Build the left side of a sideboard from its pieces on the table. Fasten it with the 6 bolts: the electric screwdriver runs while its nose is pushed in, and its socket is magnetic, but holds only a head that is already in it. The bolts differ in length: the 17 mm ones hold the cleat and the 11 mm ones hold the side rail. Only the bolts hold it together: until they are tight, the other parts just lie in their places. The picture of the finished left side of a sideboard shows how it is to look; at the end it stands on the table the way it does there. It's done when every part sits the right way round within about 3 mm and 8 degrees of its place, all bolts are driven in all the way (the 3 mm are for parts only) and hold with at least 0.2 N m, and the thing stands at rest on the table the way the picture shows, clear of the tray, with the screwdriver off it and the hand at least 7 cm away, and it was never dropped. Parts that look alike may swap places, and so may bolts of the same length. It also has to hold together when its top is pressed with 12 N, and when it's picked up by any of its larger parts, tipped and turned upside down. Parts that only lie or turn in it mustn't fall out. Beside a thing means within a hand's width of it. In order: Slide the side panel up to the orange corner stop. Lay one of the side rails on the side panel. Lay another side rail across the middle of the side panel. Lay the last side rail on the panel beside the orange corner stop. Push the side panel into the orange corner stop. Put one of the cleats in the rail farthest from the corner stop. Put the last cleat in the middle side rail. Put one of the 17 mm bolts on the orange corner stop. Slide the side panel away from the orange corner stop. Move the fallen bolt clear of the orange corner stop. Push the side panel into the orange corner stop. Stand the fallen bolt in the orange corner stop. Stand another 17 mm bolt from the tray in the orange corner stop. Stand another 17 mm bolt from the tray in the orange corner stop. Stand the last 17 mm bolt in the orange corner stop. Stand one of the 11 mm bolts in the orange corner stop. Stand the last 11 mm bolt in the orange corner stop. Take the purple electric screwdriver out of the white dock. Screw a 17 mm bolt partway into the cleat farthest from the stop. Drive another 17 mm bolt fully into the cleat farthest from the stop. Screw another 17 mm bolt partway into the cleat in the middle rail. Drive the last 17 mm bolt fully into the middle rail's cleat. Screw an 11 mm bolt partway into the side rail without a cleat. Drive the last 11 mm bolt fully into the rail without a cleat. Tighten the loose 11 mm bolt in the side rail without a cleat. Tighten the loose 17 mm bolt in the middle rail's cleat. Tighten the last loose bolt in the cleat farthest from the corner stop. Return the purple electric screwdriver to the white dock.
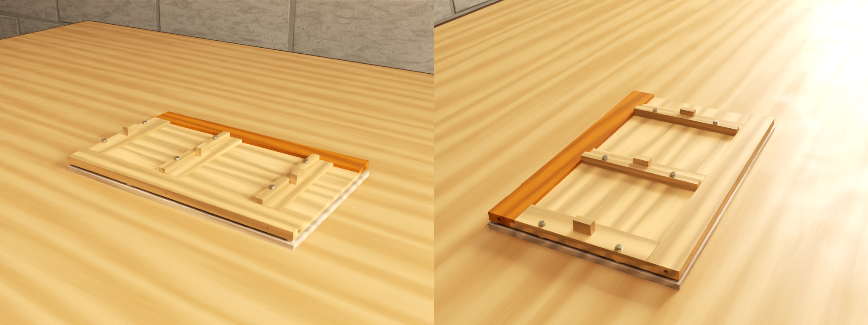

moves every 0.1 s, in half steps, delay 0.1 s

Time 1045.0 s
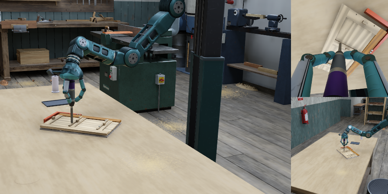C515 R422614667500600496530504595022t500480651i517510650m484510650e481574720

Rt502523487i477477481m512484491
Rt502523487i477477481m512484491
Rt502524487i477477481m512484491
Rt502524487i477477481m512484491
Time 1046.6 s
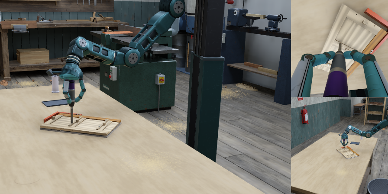C515 R422615667500600496530504595022t500480651i517510650m484510650e481574720

Rt502524487i477477481m512484491
Rt502523487i477477481m512484491
Rt502523487i477476481m512484491
Rt502524487i477476481m512484491
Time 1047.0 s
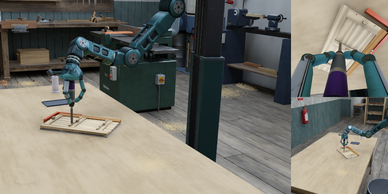C515 R422615667500600496530504595022t500480651i517510650m484510650e481575720

R500512500t502524487i477477481m512484491
Rt502523487i477477481m512484491
Rt502523487i477477481m512484491
Rt502523487i477477481m512484491
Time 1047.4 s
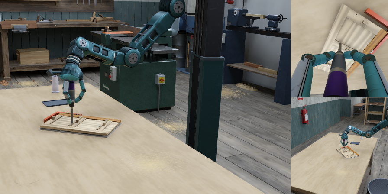C515 R422615667500600496530504595022t500480651i517510650m483510650e481574720

R502512502t502524487i477476481m512484491
Rt502523487i477476481m512484491
Rt502523487i477477481m512484491
Rt502524486i477477481m512484490
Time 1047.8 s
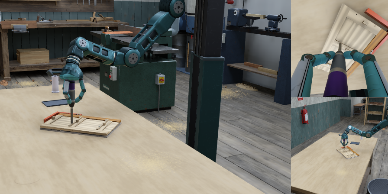C515 R422615667500600496530504595022t500480651i517510650m483510650e481575720

Rt502526485i477477481m513483491
R502512500t502526485i477477481m513483490
Rt502524486i477477481m513483491
R502514502t502523487i477477481m513483490
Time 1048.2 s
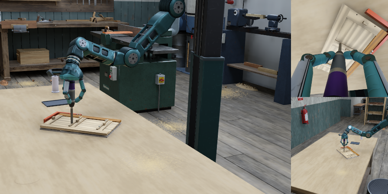C515 R422615667500600496529504596022t500480651i517510650m483510650e481575720

Rt502523487i477477481m513483490
Rt502523487i477477481m513483490
Rt502523487i477477481m513483490
Rt502523487i477477481m513483490
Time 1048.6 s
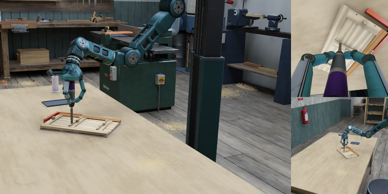C515 R422615667500600495530504595022t500480651i517510650m483510650e481575720

Rt502523487i477477481m513483490
R502512500t502523487i477477481m513483490
Rt502523487i477477481m513483490
Rt502523487i477477481m513483491
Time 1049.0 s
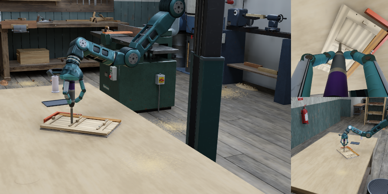C515 R422615667500600495530504595022t500480651i517510650m483510650e481575720

Rt502523487i477477481m513483491
R496472498t502523487i477477481m513483491
R486398491t502523487i477477481m513483490
R481376489t502524486i477477481m513483490
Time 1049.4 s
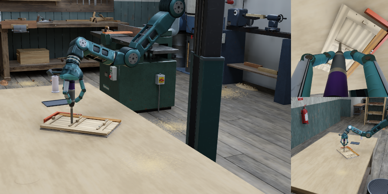C515 R422613667500600496530504595023t500479651i517510650m483510650e481574720

R490420495t502524486i477477481m513483490
Rt502524487i477477481m513483490
Rt502523487i477477481m513483490
Rt502523487i477477481m513483490
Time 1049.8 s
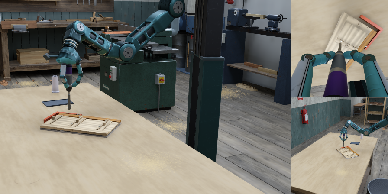C515 R420597665500600496530504595023t500480651i517510650m483510650e476567717

Rt502524487i477477481m513483490
Rt502524486i477477481m513483490
Rt502524487i477477481m513483490
Rt502523487i477477481m513483490
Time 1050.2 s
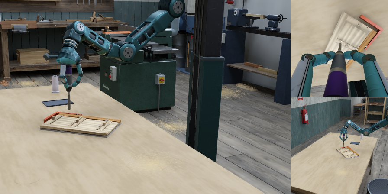C515 R420597665500600496530504595023t500480651i517510650m483510650e476567717

Rt502523487i477477481m513483490
Rt502524486i477477481m513483490
Rt502524486i477477481m513483490
Rt502524486i477477481m513483490
Rt502523487i477477481m513483490
Rt502523487i477477481m513483490
Rt502524487i477477481m513483490
Rt502524486i477477481m513483490
Rt502524486i477477481m513483490
Rt502523487i477477481m513483490
Rt502523487i477477481m513483490
Rt502524487i477477481m513483490
Rt502524486i477477481m513483490
Rt502524486i477477481m513483490
Rt502523487i477477481m513483490
Rt502523487i477477481m513483490
Rt502524487i477477481m513483490
Rt502524486i477477481m513483490
Rt502524486i477477481m513483490
Rt502523487i477477481m513483490
Rt502523487i477477481m513483490
Rt502524487i477477481m513483490
Rt502524486i477477481m513483490
Rt502524486i477477481m513483490
Rt502523487i477477481m513483490
Rt502523487i477477481m513483490
Rt502524487i477477481m513483490
Rt502524486i477477481m513483490
Rt502524486i477477481m513483490
Rt502523487i477477481m513483490
Rt502523487i477477481m513483490
Rt502524487i477477481m513483490
Rt502524486i478477481m513483490
Rt502524486i477477481m513483490
R500498502t502523487i477477481m513483490
R502500510t502523487i477477481m513483490
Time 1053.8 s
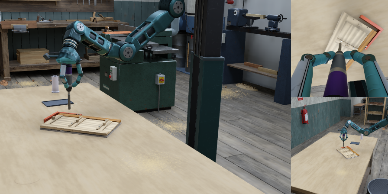C515 R420597665500600496530504595023t500480651i517510650m483510650e476567717

R503504524t502524487i478477482m513483490
R502508544t502524486i478477481m513483490
R503510562500500498500t502524487i478477482m513483490
R508516578t502524487i477477482m513483490
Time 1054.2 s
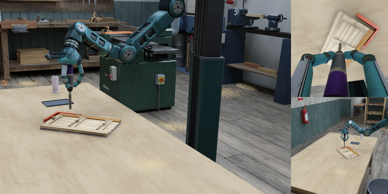C515 R420599672500600496530504595023t500480651i517510650m483510650e476570720

R510518586t502524487i477477482m513483490
R516520587t502524486i477477481m513483490
R520520585t502524486i477477481m513483490
R522518577t502524486i477477481m513483490
